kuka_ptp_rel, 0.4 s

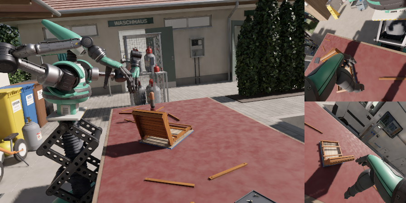R joints 65 137 -37 134 120 -56 11, 327 -391 353, 0 0 -100, 100 0 0, 96, tips 15 -12 123, 21 106 124, 4 106 125, -13 107 122, -28 104 102. L joints 85 20 -59 97 97 -99 -44, 414 -17 267, 13 18 -97, 49 84 22, 72, tips 15 -3 125, 21 -90 126, 4 -90 125, -12 -91 122, -28 -91 109. Torso joints 231. Base. Camera 363 -1364 481, 12 97 -22, 99 -14 -9

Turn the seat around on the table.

R: PTP_REL {A1 0.18, A2 0.03, A3 0.26, A4 -0.18, A5 0.28, A6 -0.30, A7 -0.12}
L: PTP_REL {A1 1.03, A2 -0.49, A3 -2.29, A4 -0.94, A5 3.24, A6 -2.32, A7 -8.77}
L: GRIP(72.5)
SET_torso({t1 -1.8})
